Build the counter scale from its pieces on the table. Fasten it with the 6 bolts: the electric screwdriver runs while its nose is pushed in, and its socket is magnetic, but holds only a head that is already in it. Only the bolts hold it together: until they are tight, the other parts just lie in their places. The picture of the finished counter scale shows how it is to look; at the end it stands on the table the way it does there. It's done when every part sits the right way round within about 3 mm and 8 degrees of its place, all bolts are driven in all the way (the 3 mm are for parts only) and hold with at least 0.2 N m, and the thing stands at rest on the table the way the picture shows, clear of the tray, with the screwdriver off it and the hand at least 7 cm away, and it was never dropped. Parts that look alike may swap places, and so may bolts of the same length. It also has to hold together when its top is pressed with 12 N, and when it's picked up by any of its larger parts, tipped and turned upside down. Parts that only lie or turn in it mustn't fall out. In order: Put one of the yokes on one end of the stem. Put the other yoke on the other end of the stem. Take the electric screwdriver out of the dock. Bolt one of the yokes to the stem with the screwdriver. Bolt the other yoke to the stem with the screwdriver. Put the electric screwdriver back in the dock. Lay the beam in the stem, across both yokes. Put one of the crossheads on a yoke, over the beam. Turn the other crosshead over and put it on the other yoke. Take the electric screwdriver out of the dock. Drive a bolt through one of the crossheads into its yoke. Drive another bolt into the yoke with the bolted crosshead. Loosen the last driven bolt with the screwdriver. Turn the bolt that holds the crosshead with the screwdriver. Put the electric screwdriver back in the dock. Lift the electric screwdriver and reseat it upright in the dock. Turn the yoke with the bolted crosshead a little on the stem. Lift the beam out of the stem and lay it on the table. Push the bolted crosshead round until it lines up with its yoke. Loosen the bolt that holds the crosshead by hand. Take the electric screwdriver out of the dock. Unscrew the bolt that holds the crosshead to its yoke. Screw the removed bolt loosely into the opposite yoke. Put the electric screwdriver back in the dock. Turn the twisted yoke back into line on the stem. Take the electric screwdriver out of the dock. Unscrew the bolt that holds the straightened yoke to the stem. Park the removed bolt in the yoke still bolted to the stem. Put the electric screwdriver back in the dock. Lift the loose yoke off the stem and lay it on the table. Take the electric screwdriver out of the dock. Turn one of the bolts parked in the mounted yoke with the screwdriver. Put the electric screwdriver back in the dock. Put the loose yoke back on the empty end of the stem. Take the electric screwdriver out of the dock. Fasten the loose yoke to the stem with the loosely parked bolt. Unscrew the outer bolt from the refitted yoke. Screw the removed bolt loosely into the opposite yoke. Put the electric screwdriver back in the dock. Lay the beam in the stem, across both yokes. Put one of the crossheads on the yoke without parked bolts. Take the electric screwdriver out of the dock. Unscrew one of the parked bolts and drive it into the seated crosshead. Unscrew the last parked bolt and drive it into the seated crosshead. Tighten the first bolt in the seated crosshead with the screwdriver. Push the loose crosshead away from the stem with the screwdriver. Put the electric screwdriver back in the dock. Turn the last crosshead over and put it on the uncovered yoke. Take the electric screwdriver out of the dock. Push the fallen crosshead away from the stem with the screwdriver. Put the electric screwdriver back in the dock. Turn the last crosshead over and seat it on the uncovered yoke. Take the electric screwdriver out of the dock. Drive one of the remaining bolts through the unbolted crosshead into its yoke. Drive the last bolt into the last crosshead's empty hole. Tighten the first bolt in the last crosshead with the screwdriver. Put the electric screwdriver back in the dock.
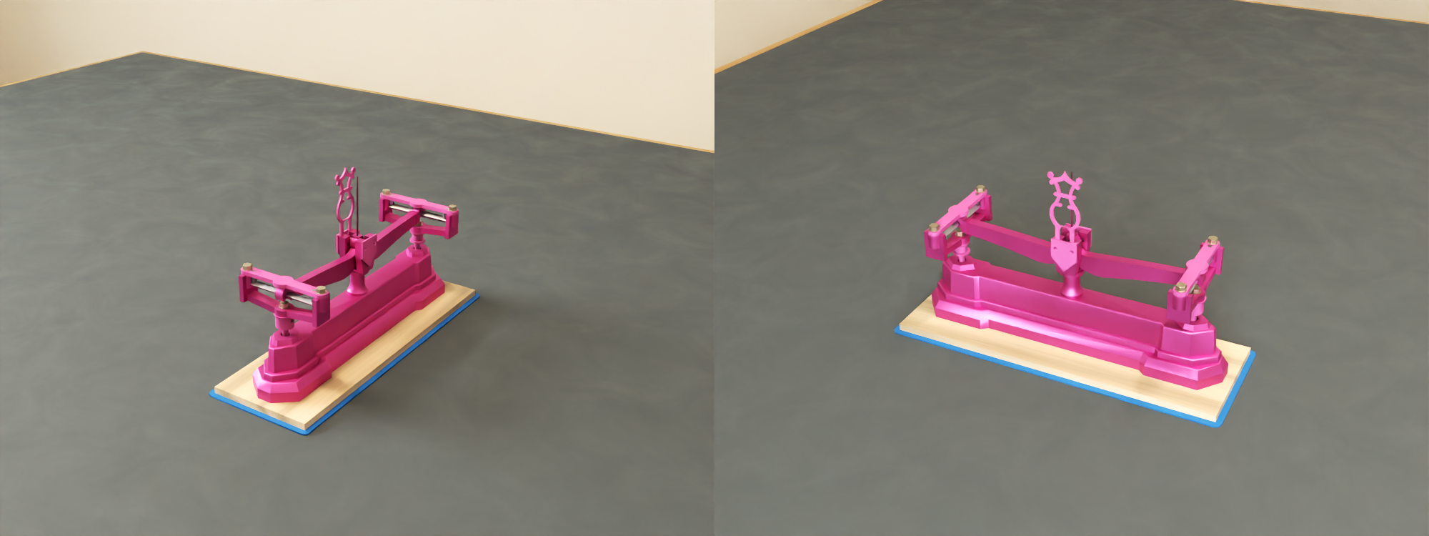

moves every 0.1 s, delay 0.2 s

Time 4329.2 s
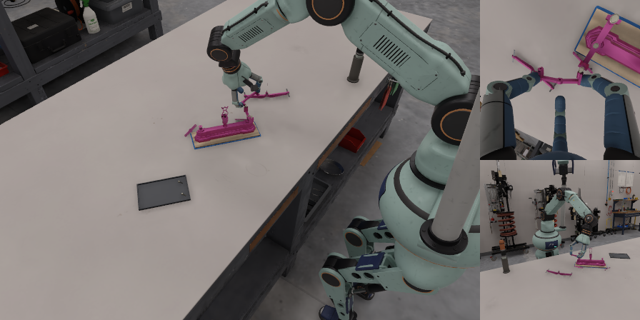C546 R501688502527591533406532488051t500458646i532523646m483510642e549584447

hold
hold
Ri490479495
Ri491479495
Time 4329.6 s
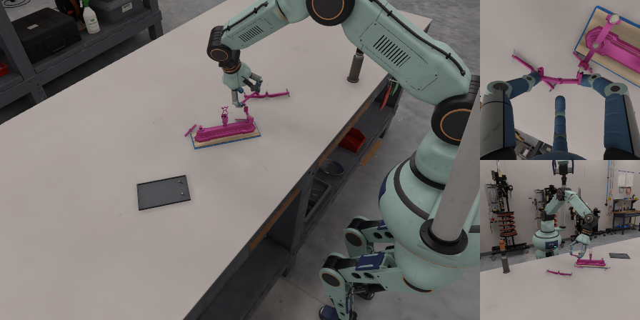C546 R501688502526591533406532488051t500458646i532523646m483510642e549584447

hold
hold
hold
Rt499516496
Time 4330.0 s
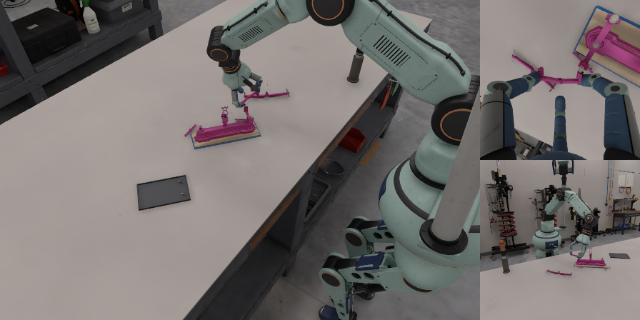C546 R501688502526591533406532488052t500458647i532522646m483510642e549584447

Rt499516496
Rt499516496i491479495
Rt499516496
Rt499516496
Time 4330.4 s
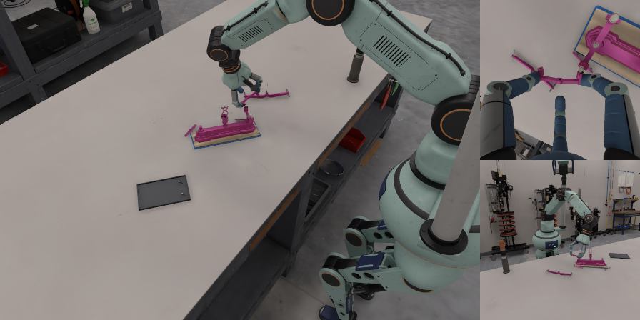C546 R501688502526591533406532488052t500458646i532522646m483510642e549584447

Rt499516496
Rt499516496
Rt499516496
Rt499516496
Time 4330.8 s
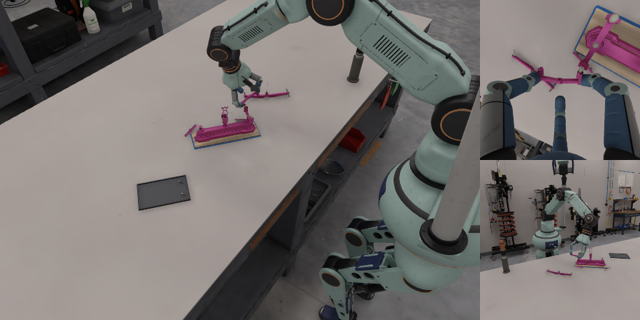C546 R501688502526591533406532488052t500458646i533522646m483510642e549584447

Rt499516496
Rt499516496
Rt499516496i492479495
Rt499516496
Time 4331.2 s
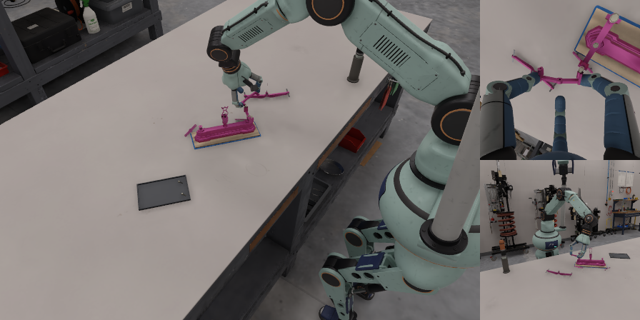C546 R501688502526591533406532488052t500458646i533522646m483510642e549584447

Rt499516496
Rt499516496
Rt499516496
Rt499516496
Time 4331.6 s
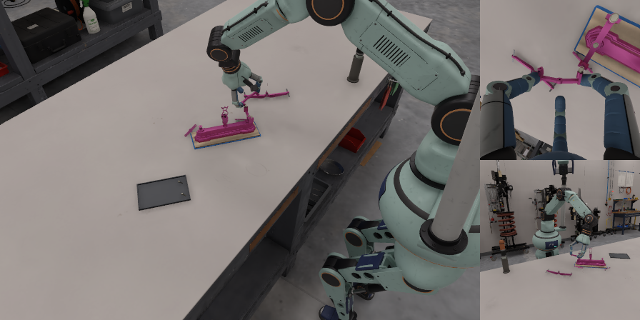C546 R501688502526591533406532488052t500458646i533522646m483510642e549584447

Rt499516496
Rt499516496
Rt499516496i492480495
Rt499516496
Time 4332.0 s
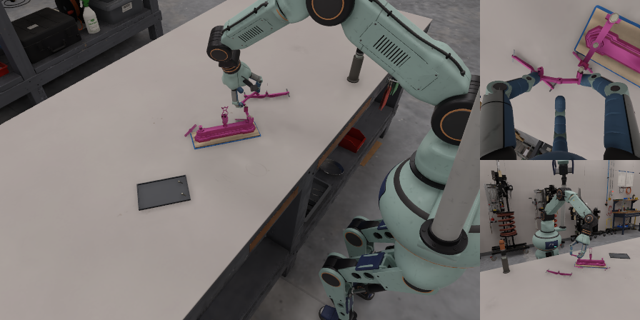C546 R501688502526591533406532488052t500458646i533522646m483510642e549584447

Rt499516496
Rt499516496
Rt499516496
Rt499516496
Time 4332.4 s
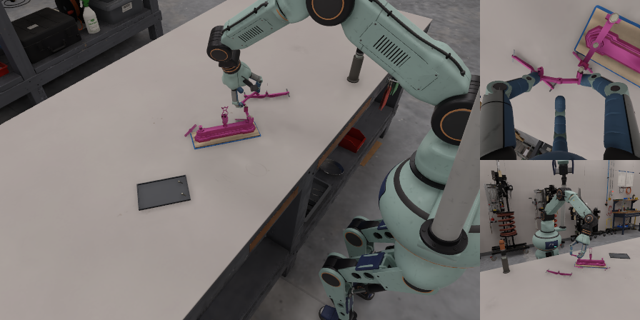C546 R501688502526591533406532488052t500458646i533522646m483510642e549584447

Rt499516496
Rt499516496
Rt499516496
Rt499516496
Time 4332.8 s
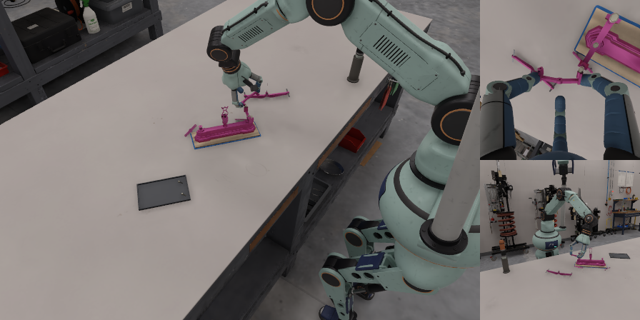C546 R501688502526591533406532488052t500458646i533522646m483510642e549584447

Rt499516496
Rt499516496
Rt499516496
Rt499516496
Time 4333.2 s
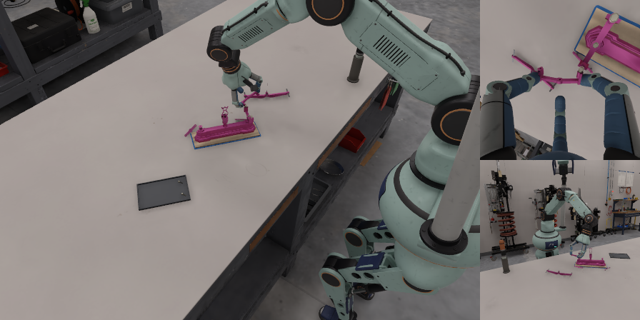C546 R501688502526591533406532488052t500458646i533522646m483510642e549584447

Rt499516496
Rt499516496
Rt499516496
Rt499516496
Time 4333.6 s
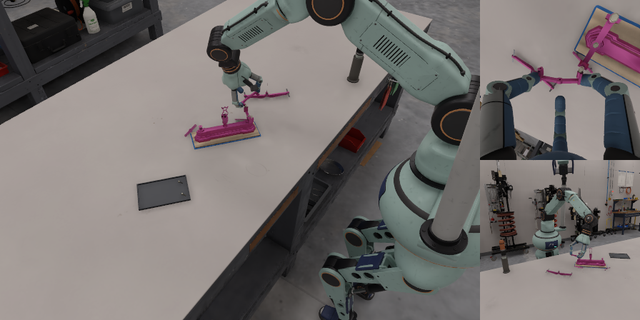C546 R501688502526591533406532488052t500458646i533522646m483510642e549584447

Rt499516496
Rt499516496
Rt499516496
Rt499516496
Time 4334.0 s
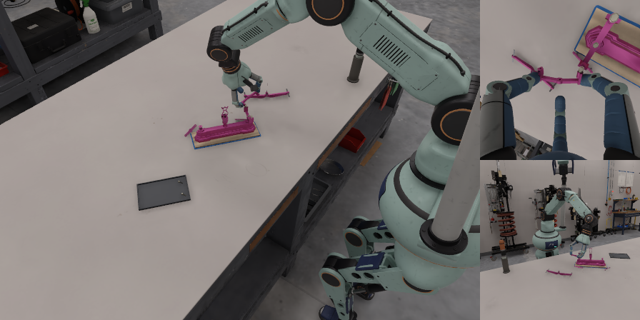C546 R501688502526591533406532488052t500458646i533522646m483510642e549584447

Rt499516496
Rt499516496
Rt499516496
Rt499516496
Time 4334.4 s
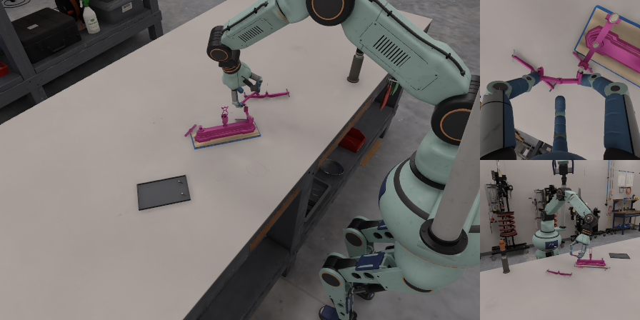C546 R501688502526591533406532488052t500458646i533522646m483510642e549584447

Rt499516496
Rt499516496
Rt499516496
Rt499516496
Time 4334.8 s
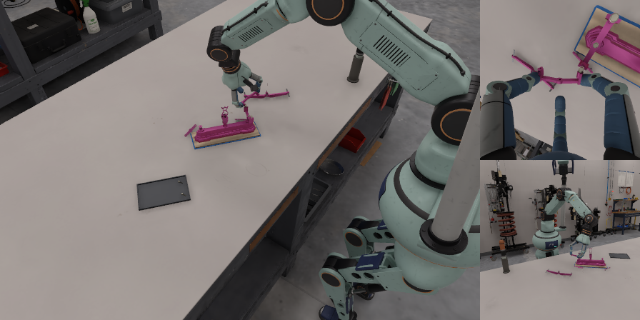C546 R501688502526591533406532488052t500458646i533522646m483510642e549584447

Rt499516496
Rt499516496
Rt499516496
Rt499516496
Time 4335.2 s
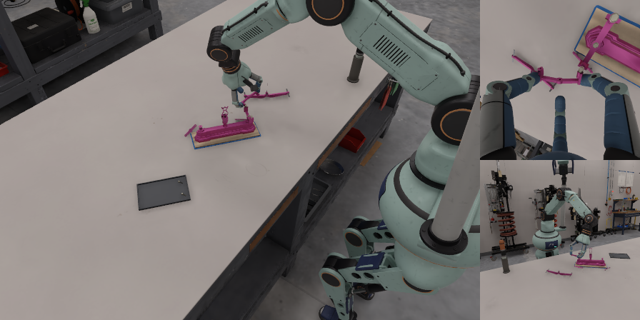C546 R501688502526591533406532488052t500458646i533522646m483510642e549584447

Rt499516496
Rt499516496
Rt499516496
Rt499516496
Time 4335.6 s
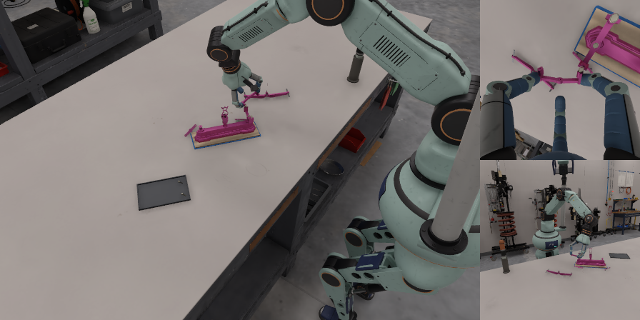C546 R501688502526591533406532488052t500458646i533522646m483510642e549584447

Rt499516496
Rt499516496
Rt499516496
Rt499516496
